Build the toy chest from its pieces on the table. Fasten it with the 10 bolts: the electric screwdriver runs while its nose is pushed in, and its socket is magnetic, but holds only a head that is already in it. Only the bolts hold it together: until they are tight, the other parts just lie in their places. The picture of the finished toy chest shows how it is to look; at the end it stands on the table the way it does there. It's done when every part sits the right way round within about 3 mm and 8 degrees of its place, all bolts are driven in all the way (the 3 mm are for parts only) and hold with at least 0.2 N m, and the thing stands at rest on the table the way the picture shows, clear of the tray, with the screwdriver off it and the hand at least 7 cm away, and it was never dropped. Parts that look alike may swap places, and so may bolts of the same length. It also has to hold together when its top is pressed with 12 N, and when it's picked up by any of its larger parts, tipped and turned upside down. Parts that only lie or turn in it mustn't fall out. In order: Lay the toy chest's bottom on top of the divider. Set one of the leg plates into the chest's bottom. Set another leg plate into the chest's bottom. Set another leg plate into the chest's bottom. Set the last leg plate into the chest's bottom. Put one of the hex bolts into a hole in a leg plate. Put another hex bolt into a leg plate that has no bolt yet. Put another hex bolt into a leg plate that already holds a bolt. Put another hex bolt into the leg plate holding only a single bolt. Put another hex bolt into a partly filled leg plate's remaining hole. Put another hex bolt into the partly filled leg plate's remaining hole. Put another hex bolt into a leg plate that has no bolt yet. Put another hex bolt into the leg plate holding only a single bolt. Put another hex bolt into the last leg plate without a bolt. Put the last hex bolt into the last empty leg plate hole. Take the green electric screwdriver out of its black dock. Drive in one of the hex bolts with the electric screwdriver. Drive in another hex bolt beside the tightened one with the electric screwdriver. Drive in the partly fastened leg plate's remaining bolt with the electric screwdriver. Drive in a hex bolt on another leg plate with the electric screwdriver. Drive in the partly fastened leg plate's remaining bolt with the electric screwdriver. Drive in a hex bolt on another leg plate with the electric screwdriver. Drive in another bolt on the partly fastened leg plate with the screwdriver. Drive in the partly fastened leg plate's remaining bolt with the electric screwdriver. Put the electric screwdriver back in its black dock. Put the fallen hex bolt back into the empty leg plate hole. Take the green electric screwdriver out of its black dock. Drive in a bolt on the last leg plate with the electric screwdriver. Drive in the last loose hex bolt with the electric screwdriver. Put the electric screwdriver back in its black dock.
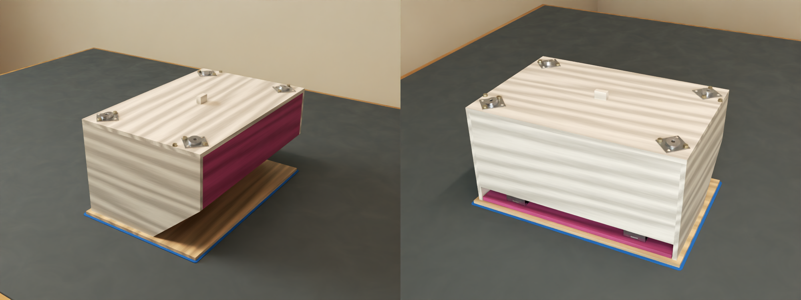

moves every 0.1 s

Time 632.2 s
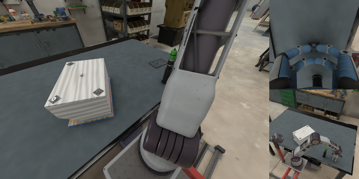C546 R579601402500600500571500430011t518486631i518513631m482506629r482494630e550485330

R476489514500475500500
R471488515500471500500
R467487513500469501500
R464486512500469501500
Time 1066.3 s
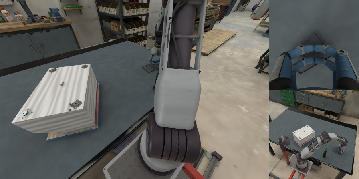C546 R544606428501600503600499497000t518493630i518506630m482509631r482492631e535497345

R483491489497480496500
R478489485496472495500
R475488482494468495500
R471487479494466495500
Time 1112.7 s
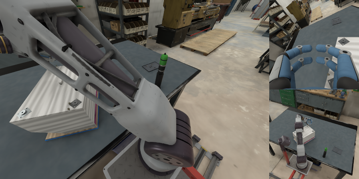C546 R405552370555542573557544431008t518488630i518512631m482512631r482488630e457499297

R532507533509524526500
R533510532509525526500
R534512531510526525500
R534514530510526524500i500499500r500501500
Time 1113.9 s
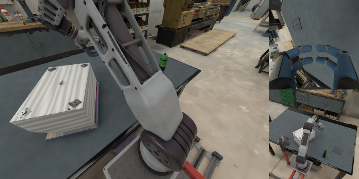C546 R446569402559575530428566477007t518488630i518512631m482512630r482488630e476495321

R535515519512531516500
R535516519512532515500
R535516519512532514500
R534517518512532513500
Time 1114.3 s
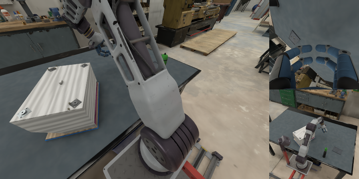C546 R460575409553583518416549523007t518488630i518512631m482512630r482488630e484495328

R534516516512533513500
R534516514512533512500
R533514515511533511500
R532513514511533511500
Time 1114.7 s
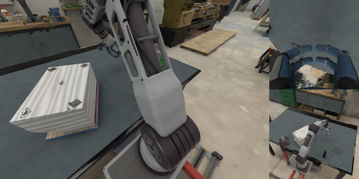C546 R473582415545589510430528566007t518488630i518512631m482512630r482488630e491494333

R533513514511534511500
R533513513511534510500
R533514514510534509500
R533513514510534509500i500498499m500499499r500501499
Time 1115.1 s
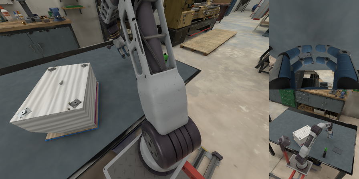C546 R486587421535594504466508594007t518488630i518512631m482512630r482488630e499495337

R533513513509535509500t500503499i500495498m500495498r500504498
R533513512509535508500t500505497i500492496m500492496r500508496
R533514511509535508500t500500501i500501501m500500501r500499501
R534513510509535508500t500498501m500503502r500497502
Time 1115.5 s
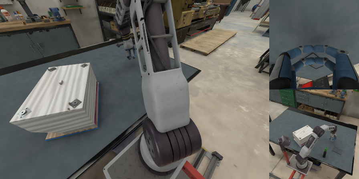C546 R499593426525597501515495599000t518491629i518506628m482507628r482493628e508495341

R535511510508535508500
R535510510508535507500
R534510509508535507500
R533510509507535507500
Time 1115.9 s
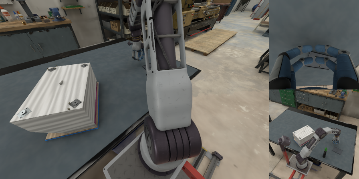C546 R513597430515599502560489579006t518489630i518511631m482511630r482489630e516496344

R534510509507536508500
R534510508507536507500
R534509506506536507500
R532509505506534507500
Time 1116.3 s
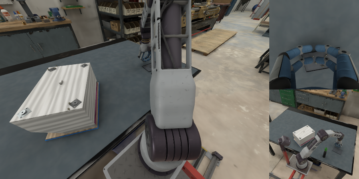C546 R526601433507600506592492539006t518489630i518511631m482511631r482489630e524497345

R531508504506532507500
R527508503505528506500
R522507503503521504500
R515506502502514503500
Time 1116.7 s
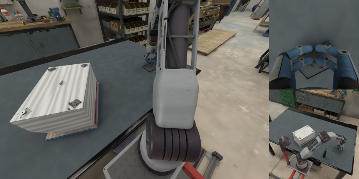C546 R537605435501599510600499500006t518489630i518511631m482511631r482489630e531497346

R508504502
hold
R500501500500500500500
hold
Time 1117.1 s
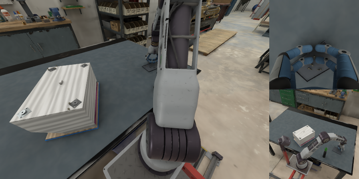C546 R539606435500599511600500494006t518489630i518511631m482511631r482489630e532497346

hold
R500500500
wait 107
R500501500
R500502500
R500504500500501500500
R500506500
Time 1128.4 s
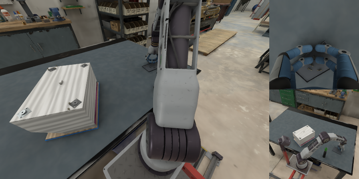C546 R539606435500599511600500494006t518489630i518511631m482511631r482489630e532498346

R500507500
R500506500
R500504501
hold
